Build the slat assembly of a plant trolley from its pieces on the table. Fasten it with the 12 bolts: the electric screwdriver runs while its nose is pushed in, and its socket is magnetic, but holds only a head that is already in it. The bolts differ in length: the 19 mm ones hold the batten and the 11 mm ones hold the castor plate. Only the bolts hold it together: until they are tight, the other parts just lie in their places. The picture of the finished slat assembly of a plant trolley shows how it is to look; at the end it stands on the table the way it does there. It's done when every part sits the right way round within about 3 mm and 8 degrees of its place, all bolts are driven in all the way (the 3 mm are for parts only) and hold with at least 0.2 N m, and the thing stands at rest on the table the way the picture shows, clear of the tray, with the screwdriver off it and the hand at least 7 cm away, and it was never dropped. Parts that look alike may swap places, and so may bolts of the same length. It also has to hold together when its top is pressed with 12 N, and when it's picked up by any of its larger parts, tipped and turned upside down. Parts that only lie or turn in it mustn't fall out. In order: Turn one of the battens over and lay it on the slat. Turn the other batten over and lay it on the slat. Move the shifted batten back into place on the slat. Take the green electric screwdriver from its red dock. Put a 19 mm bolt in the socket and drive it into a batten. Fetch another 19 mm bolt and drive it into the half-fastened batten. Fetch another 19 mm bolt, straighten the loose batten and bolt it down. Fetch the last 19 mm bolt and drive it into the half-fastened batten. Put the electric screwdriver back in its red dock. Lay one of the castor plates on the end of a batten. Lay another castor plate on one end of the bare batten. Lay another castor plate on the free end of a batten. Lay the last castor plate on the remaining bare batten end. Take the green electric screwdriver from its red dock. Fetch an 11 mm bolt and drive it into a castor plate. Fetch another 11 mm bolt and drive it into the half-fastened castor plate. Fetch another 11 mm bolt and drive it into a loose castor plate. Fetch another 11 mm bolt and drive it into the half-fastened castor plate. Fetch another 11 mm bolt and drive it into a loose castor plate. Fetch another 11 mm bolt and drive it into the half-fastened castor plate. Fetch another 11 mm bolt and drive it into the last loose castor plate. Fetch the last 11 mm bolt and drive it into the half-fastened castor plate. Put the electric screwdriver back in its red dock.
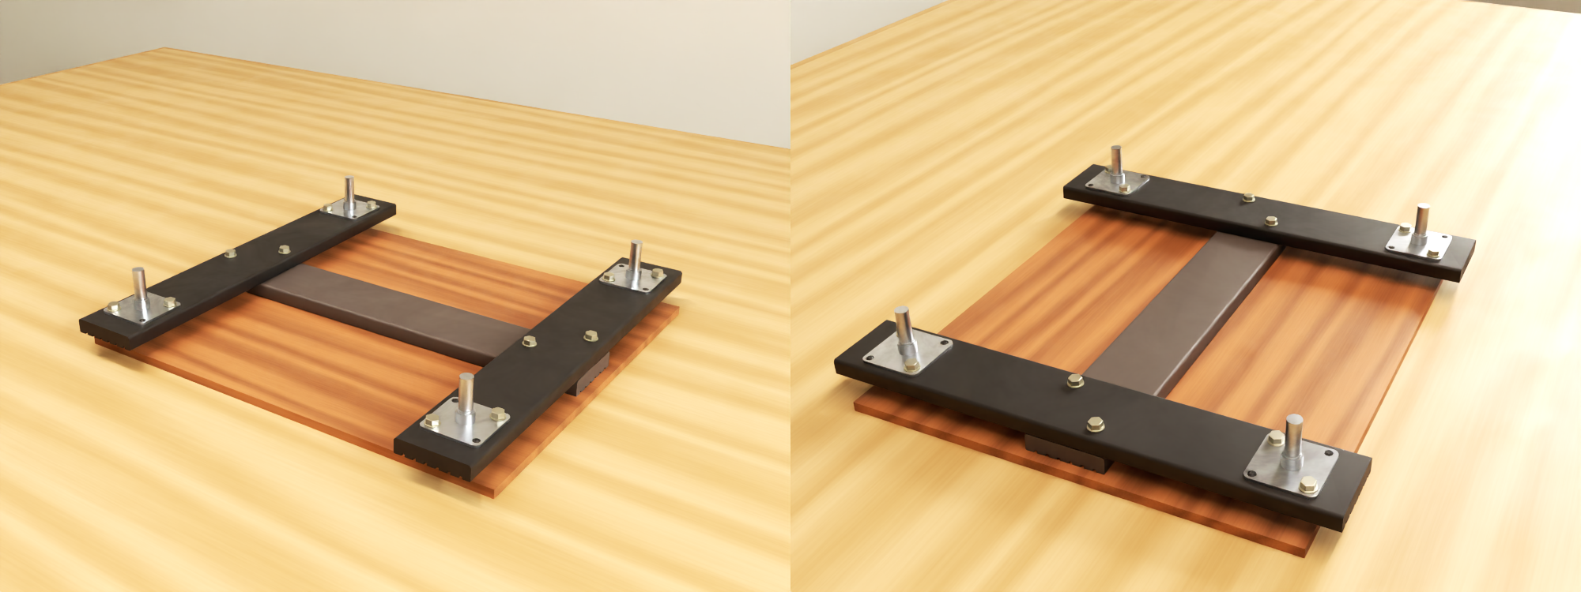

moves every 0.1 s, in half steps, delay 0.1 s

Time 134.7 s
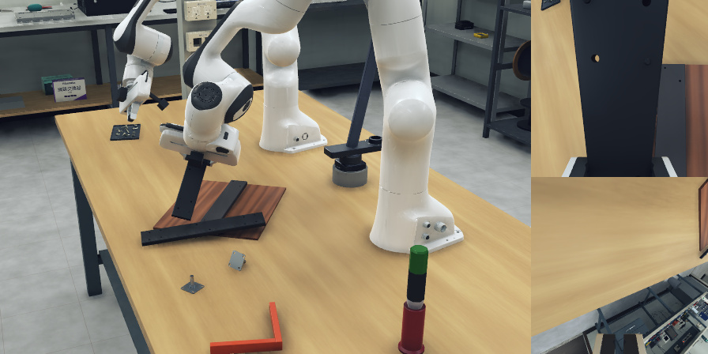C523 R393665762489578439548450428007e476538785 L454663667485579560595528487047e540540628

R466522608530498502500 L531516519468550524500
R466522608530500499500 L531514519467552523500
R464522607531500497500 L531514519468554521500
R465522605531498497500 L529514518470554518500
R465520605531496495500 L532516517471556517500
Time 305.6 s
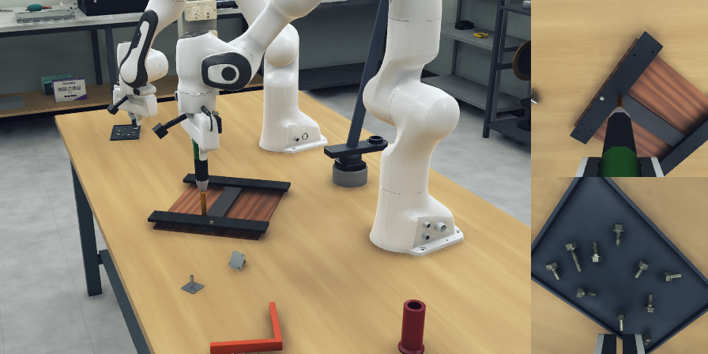C523 R384691829499600500425499566005e452555796 L457649640499600500462499593030e555534624

hold
hold
hold
hold
L501510498
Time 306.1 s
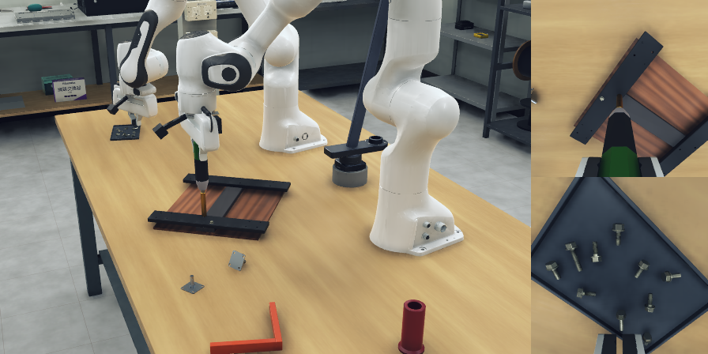C523 R384691829499600500425499566005e452555796 L457650640499600500462499593030e555534624

hold
L503510500
hold
hold
hold
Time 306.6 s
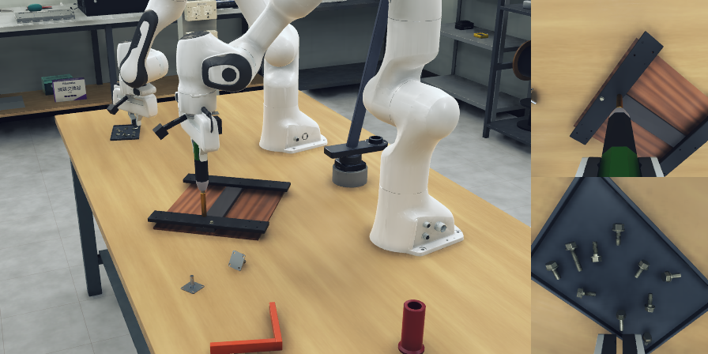C523 R384691829499600500425499566005e452555796 L457650640499600500462499593030e555534624

hold
L500510500
hold
hold
L503510500
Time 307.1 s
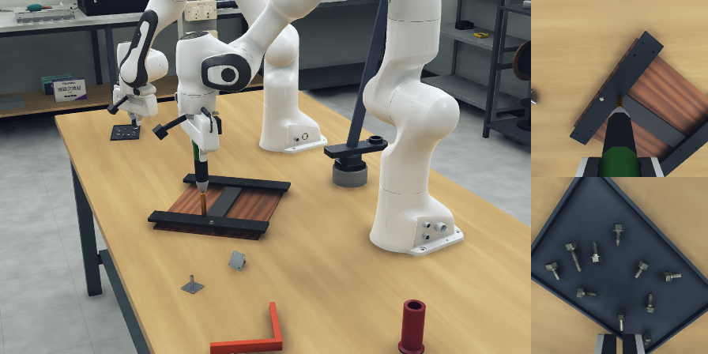C523 R384691829499600500425499566005e452555796 L457650640500600500462500593030e555534623

hold
hold
hold
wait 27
R499504502500498500500
R499512502500494500500
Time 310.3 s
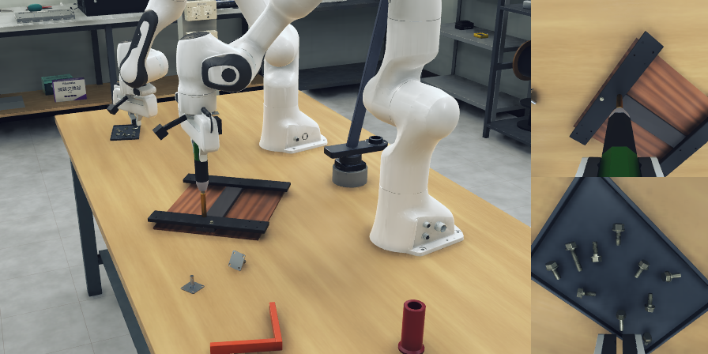C523 R384691829499600500425499566005e452555796 L457650640499600500462499593030e555534623

R499514502500492500500
R499508502
hold
hold
hold
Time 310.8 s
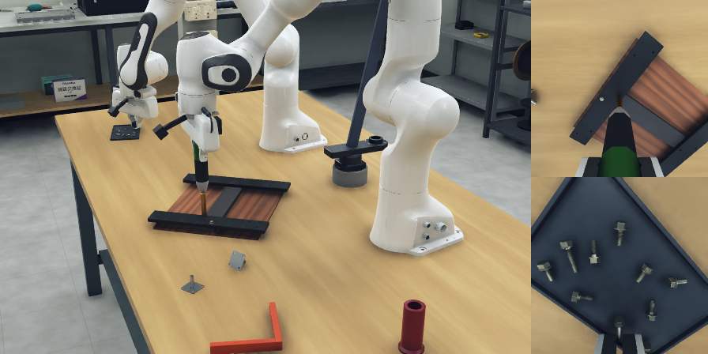C523 R383693829499600500422499563005e451556797 L457650640499600500462499593030e555534623

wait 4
R500502500
hold
R500504500
hold
R500502500
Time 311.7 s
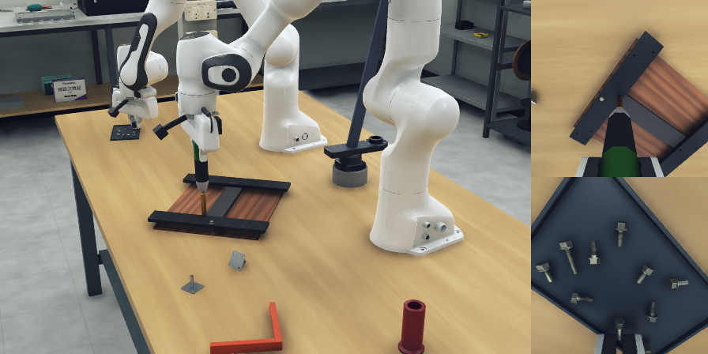C523 R383694829499600500422499563005e451557797 L457650640499600500462499593030e555534623

R500502500
hold
hold
R498500499
R497500498
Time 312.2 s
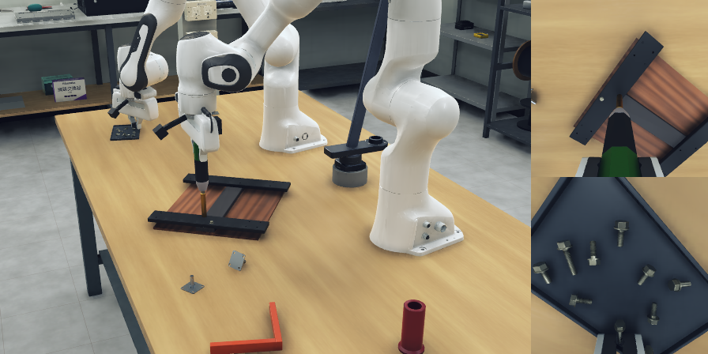C523 R383694829499600500422499563005e451557797 L457650640499600500462499593030e555534623

R496500495
R496500495
R495500494
R495500494
R496500495
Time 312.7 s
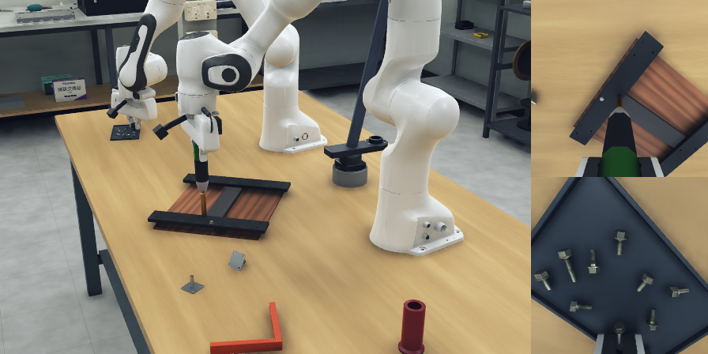C523 R382694828499600500422499563005e450557797 L457650640499600500462499593030e555534623

R498500496
R496500495
R495500494
R496500495
R500502497
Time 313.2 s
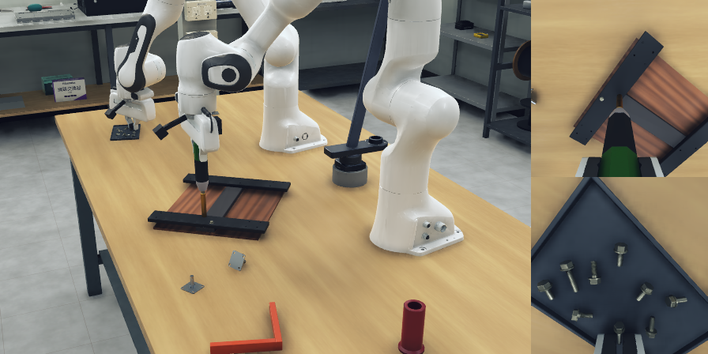C523 R381694827499600500422499563005e450558796 L457650640499600500462499593030e555534623

R500504500
R502504501
R500502503
R500502500
R500504500
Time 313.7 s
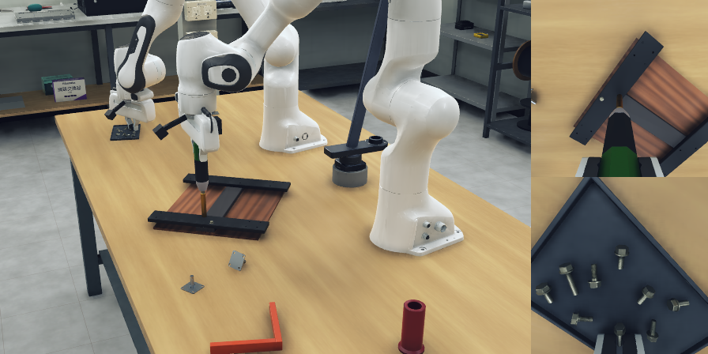C523 R381695827499600500422499563005e449558796 L457650640499600500462499593030e555534623

hold
R500502503
hold
R500502500500500500497
hold
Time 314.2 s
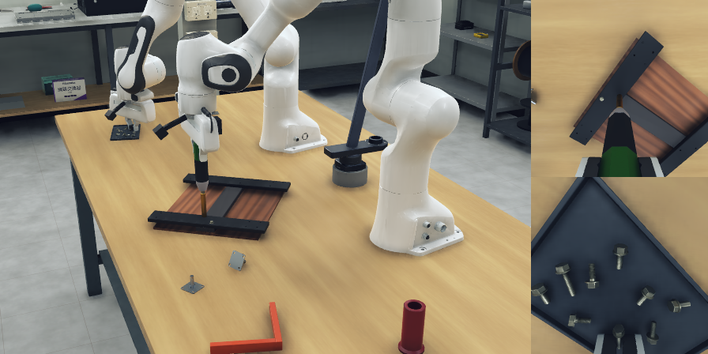C523 R381696827499600500422499563005e449558796 L457650640499600500462499593030e555534623

hold
hold
hold
R500502500500500500504
hold
hold
hold
hold
hold
hold
L501508498
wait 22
R502496501 L503504500
R502486501 L503496500
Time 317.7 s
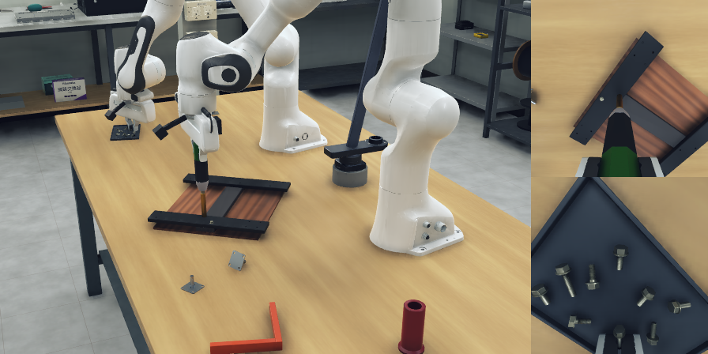C523 R381696827499600500422499563003e449558796 L457650640499600501462499593030e555534623

R500466500 L502480501
R498444499 L500458500
R501430491497498500500 L496436509
R510428472492494501500 L486428527
R521442446482488505500 L478434548
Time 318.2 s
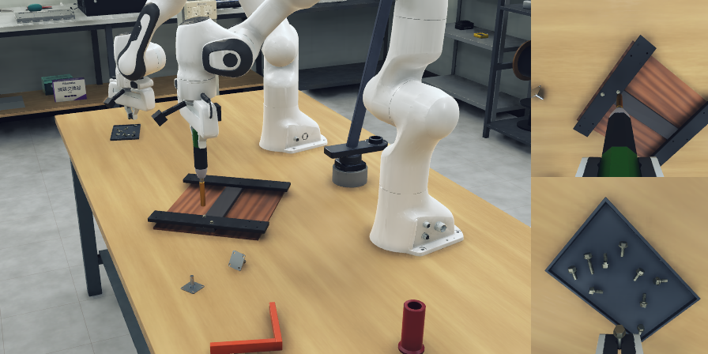C523 R382683825498600499422500562003e456552795 L457640641499600500462499593030e561533627

R530462419473482508500 L470442567
R539480403467478509500 L467446579
R540484398463478511500 L464450582
R538484397462478512500 L463450584
R538482397464478514500 L464452582
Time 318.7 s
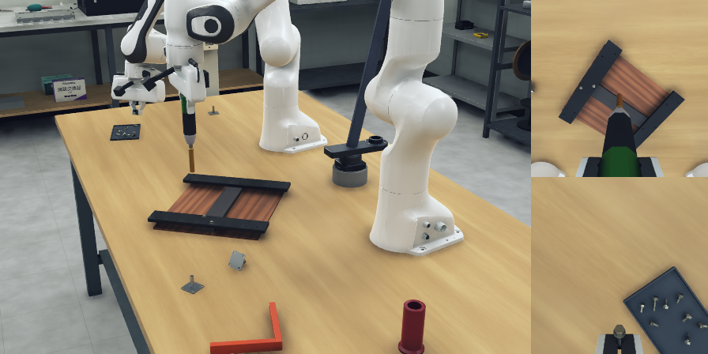C523 R391674802492595471411507546003e469542794 L448625661499600500462500593030e558534627

R539484395465480515500 L464450582
R539484395464480514500 L464450582
R540484394463478511500 L463450584
R539482395463478511500 L464450582
R539482395464478509500 L464452580500500503500
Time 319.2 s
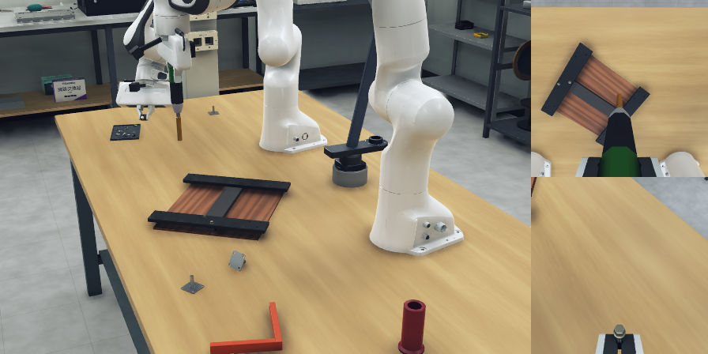C523 R402670774490580441403506525003e477538791 L439612683499600500462500593030e544538625

R539482395464478506500 L465456578
R541482397462478505500 L471474565
R541480397462478502500 L481502545
R542482398461476500500 L490520525
R543482396460476499500 L495524511
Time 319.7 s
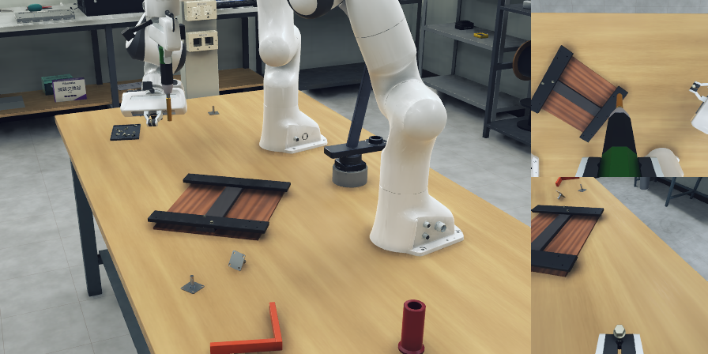C523 R412665746500556417400505503003e478537788 L431606700498600499462500593030e530546629

R543482396461476497500 L498516503
R541482397462474495500
R541482399460474494500
R544482399459476496500
R541482404462478495500e441538498
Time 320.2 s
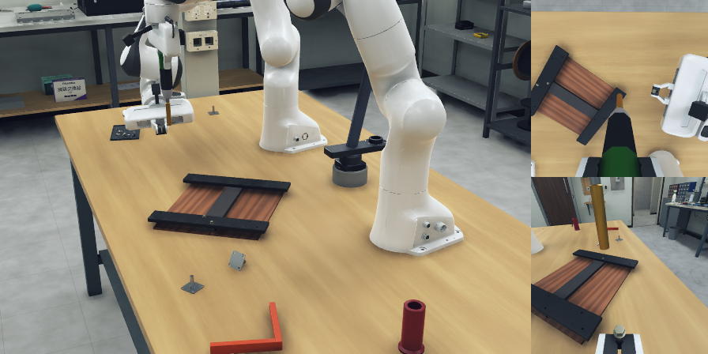C523 R424660719523524406403504477003e468542786 L431609700498600500462499593030e529547630

R535484415465480495500
R529488435472484495500
R518494457481490496500
R510496475490496498500
hold
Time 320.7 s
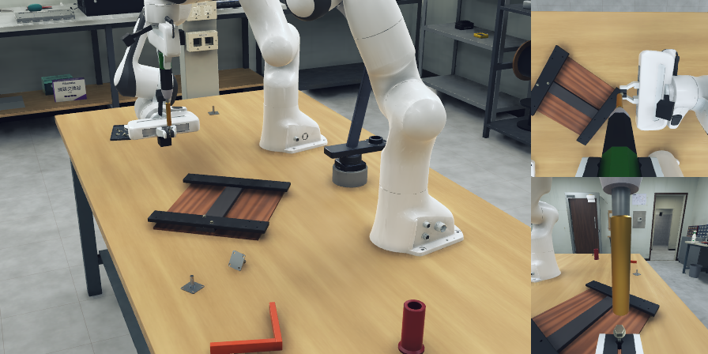C523 R431657701537500407407500463003e456551785 L431609700498600500462499593030e529547630

hold
hold
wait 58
L503504500
L504512498
L502514497
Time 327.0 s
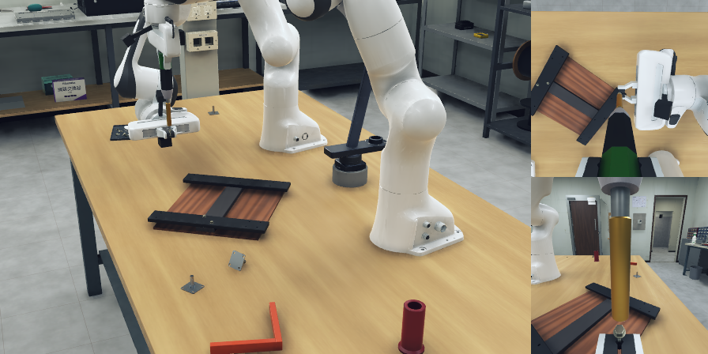C523 R432657700537499407407500463003e455552785 L431610700498600500462499593030e529547629

L500510497
L500506500
L502504501
R501498498 L500504503
L498502503
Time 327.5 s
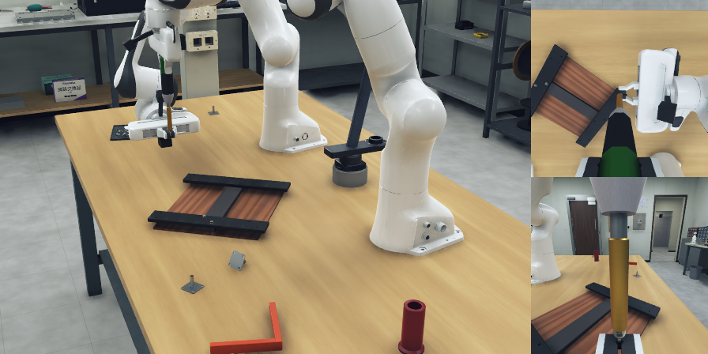C523 R432657700537499407407500463003e455552785 L432612700498600500462499593030e529547629

L498502503
L498502503
hold
hold
hold
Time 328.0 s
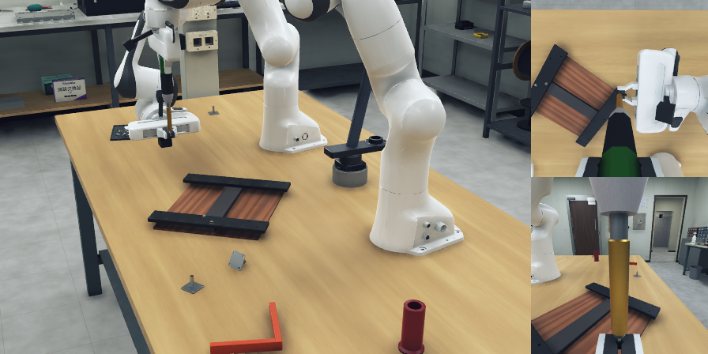C523 R432657700537499407407500463003e455552785 L431612701498600499462500593030e528548630

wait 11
R500498500502500501500
R500498500505500503500 L500504500
R497500500511500505500 L501504498
R497498500514500505500 L501504498
R499498502514500505500 L501504498
R499498502513500506500 L501508498
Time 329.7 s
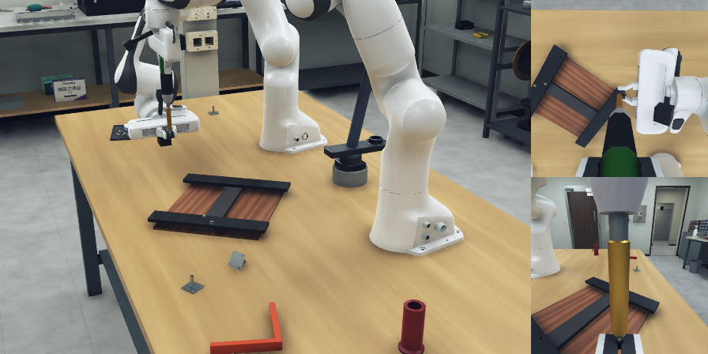C523 R431657700537506407407500463003e458549783 L431612700498600500462499593030e528548630

R499498502509500504500 L500510500
L502510501
R500498500 L502512501
L500512500
hold
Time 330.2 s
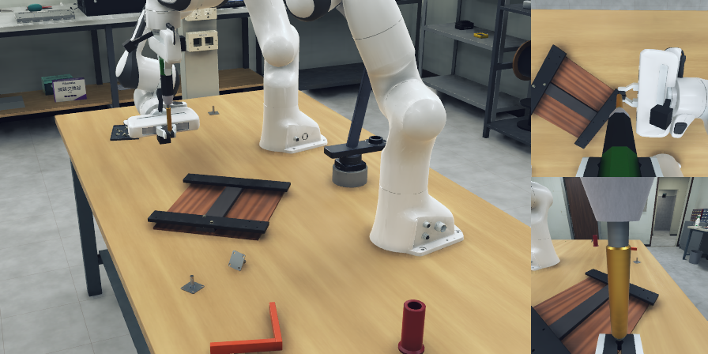C523 R431657700537513408407500463003e462547782 L431613701497600500462499593030e528548630

hold
L502502501
L502498501
L503498500
R500498500
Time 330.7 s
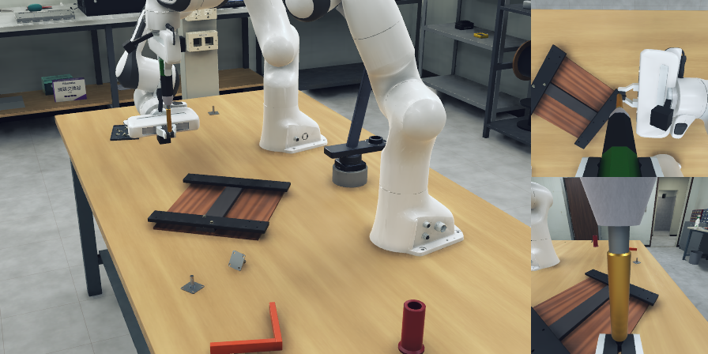C523 R431657700537513408407500463003e462547782 L431613701498600500462499593030e528548630

hold
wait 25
R500500500500500500514
R500500500500500500513
hold
R500498500
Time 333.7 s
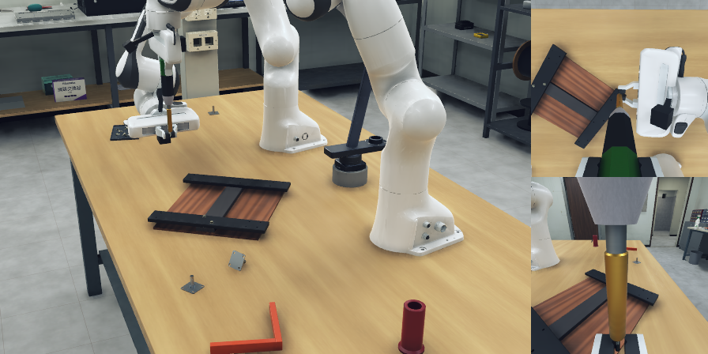C523 R431657700537513408407499463015e462547782 L432614701498600500462499593030e528548629

hold
R497498508 L499492502
R493496520 L499488502
R484496540502500501500 L503484500
R474496558504500501500 L508486499
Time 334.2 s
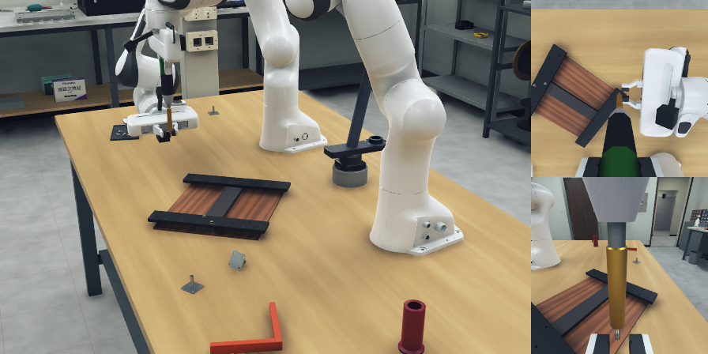C523 R430657703537513408407500463016e462546783 L431612701498600500462500593030e528548630

R462504576516508501500 L525498496
R455516586528514502500 L545516492
R452520589537520504500 L566530490
R451522590541522504500 L580540487
R451522590543524505500 L586542485498500499500
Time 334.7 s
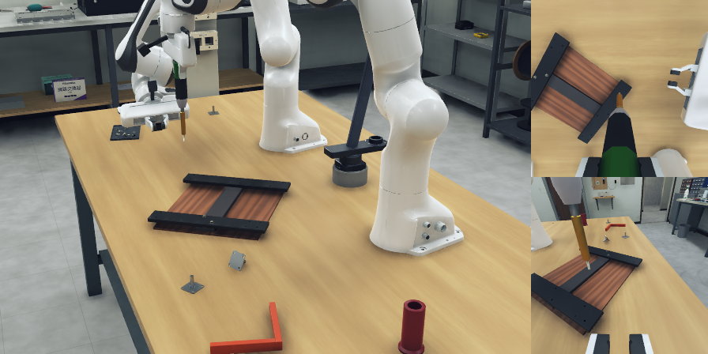C523 R419660725525534410403505475016e469542787 L443616699498600500462499593030e537542629

R450526592543526505500 L588544483
R450526592543524505500 L588542486
R450524592542524503496 L586542485
R450522592543524501500 L586542485
R450522592543524498500 L584544485
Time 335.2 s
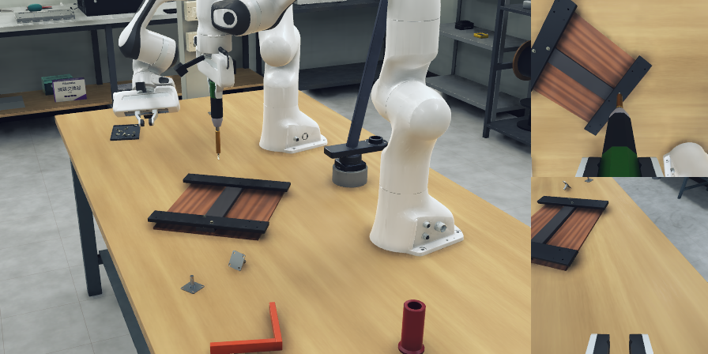C523 R406666750505567426400507500016e476538788 L466629695498600500462499593030e558534632

R449522594541522497500 L564544489
R449524594542522495500 L539546493
R451524595542522493500 L518536495
R452524593542520493500 L507524500
R452524596542520493500 L502510501
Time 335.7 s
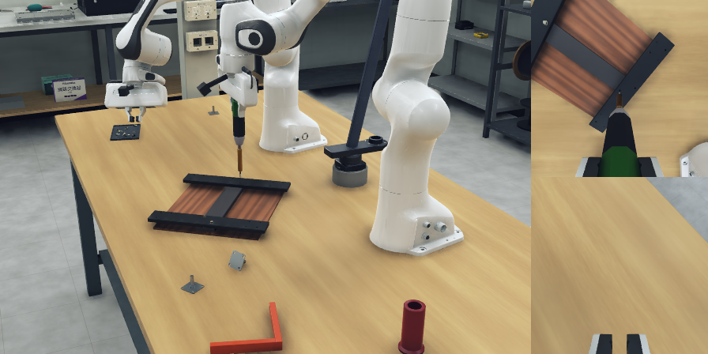C523 R393671776496589455403508523012e473540789 L479640693498600499462500593030e567533634

R453524594541522490500
R452524596542522493500
R452524593541522494500
R459530579535518495500
R469540559527514497500
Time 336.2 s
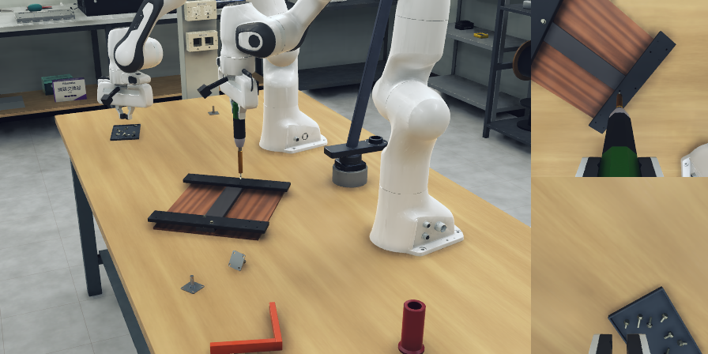C523 R380677802499600490410503544012e463546789 L479641693498600499462500593030e566533634

R483552532516508499500e456536496
R493560510507502500500
R500552500
R501536496 L500498500
R498516499
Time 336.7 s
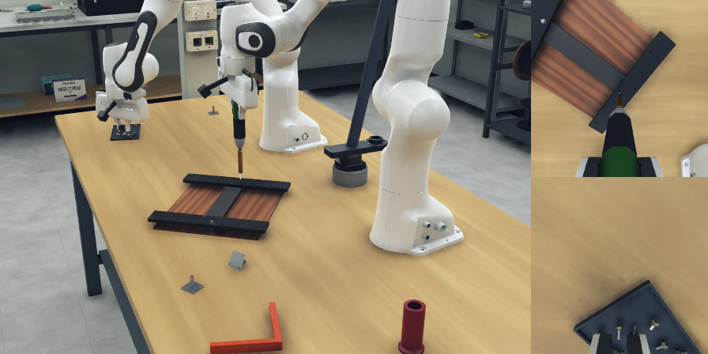C523 R377690808500600500413500549012e452554788 L479641693498600499462500593030e566533634

hold
hold
hold
hold
hold
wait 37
